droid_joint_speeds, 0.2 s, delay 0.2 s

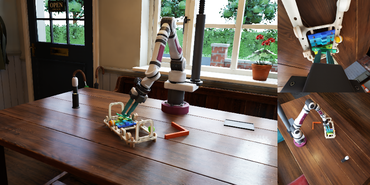R joints -2 38 113 -69 44 -8, 400 -112 74, 12 -51 -85, 71 -56 43, 17. Camera 1375 488 471, -85 -46 -24, -49 87 3

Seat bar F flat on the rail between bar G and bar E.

[0.06, 0.06, -0.20, 0.32, 0.13, -0.73, 0.91]
